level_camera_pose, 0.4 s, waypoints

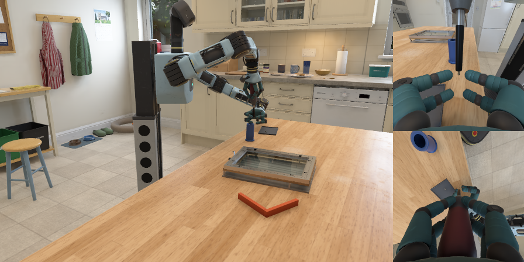R 304 277 1607, 11 98 19, -63 -8 77, 8, tips 19 -12 129, 19 12 129, -19 12 129, -19 -12 129. L 316 424 1629, -39 24 -89, -92 0 40, 17, tips 19 17 109, 19 -16 109, -19 -15 109, -19 15 109. Base. Camera 485, 0 28 96, 100 1 0
R576569652511598519437492577008t500500500i500500500m500500500r500500500 L579606657461524411408500540017t500500500i500500500m500500500r500500500 B500500500

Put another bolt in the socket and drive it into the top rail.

R576564650511598519437492577000t498510496i502481490m502481490r502519490 L579606657461524411408500540016t500499500
